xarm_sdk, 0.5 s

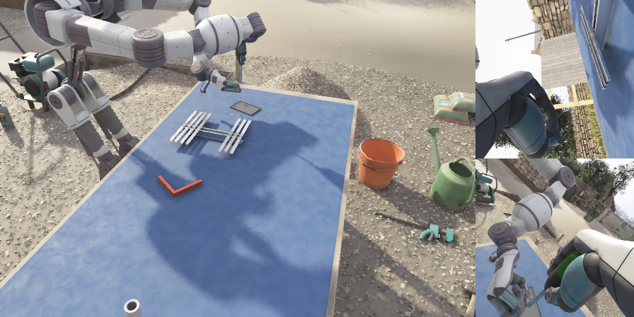R 742 174 333, -8 18 -98, -47 86 20, 21, tips 21 36 153, 34 77 155, 9 76 154. L 742 194 162, 92 29 -26, -36 89 -28, 0, tips 24 -51 132, 28 -65 135, 9 -55 81. Base. Camera 1231 -1426 968, -24 77 -59, 95 31 2
right.set_servo_cartesian([742.4, 174.5, 332.5, 168.6, 1.1, -151.6])
right.set_gripper_position(148)
right.move_thumb(21.4, 35.6, 153.0)
right.move_index(33.8, 76.9, 154.6)
right.move_middle(8.7, 76.5, 154.2)
left.set_servo_cartesian([741.6, 194.2, 161.6, -131.9, 67.5, -112.0])
left.set_gripper_position(0)
left.move_thumb(24.4, -51.2, 132.1)
left.move_index(28.1, -64.7, 134.7)
left.move_middle(9.0, -55.1, 81.3)
base.move(0.0, 0.0, 0.0)

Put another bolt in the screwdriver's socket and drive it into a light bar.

right.set_servo_cartesian([739.4, 188.1, 321.2, 168.3, 1.3, -151.7])
right.set_gripper_position(39)
right.move_thumb(25.8, 63.6, 143.9)
right.move_index(30.8, 59.8, 148.6)
right.move_middle(8.4, 66.6, 150.2)
left.set_servo_cartesian([743.1, 190.4, 163.6, -122.6, 70.8, -105.6])
left.set_gripper_position(2)
left.move_thumb(24.5, -54.4, 130.4)
left.move_index(28.7, -60.8, 133.0)
left.move_middle(9.0, -55.8, 79.4)
